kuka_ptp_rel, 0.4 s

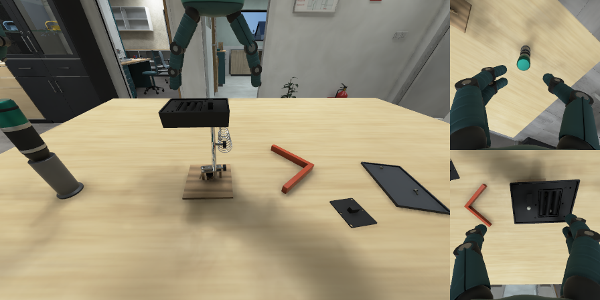R joints 97 27 -64 76 87 -98 -23, 493 17 235, 0 0 -100, -4 100 0, 126, tips 0 -74 145, 12 73 147, -12 73 147. L joints 85 89 -65 102 104 -93 -25, 435 371 280, -1 -3 -100, -51 86 -2, 59, tips 0 39 146, 12 -38 146, -12 -37 146. Torso joints 476. Base. Head 0 35. Camera 196 0 286, 82 0 -58, 0 -100 0

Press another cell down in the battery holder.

R: PTP_REL {A1 2.44, A2 -5.92, A3 -1.30, A4 -4.44, A5 0.36, A6 0.94, A7 2.50}
L: PTP_REL {A1 -0.11, A2 -0.19, A3 -0.12, A4 -0.10, A5 -0.07, A6 0.04, A7 0.02}
L: GRIP(60.0)
